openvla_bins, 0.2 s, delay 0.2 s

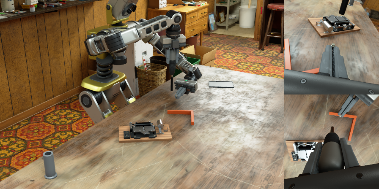R 143 -162 1835, 0 90 44, 97 -11 23, 32. L 181 8 1956, -51 58 -64, -85 -20 50, 2. Base. Camera 853, -2 -92 -38

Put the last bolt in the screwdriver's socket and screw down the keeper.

128 128 128 128 128 128 0 123 133 121 127 128 128 1 128 128 128
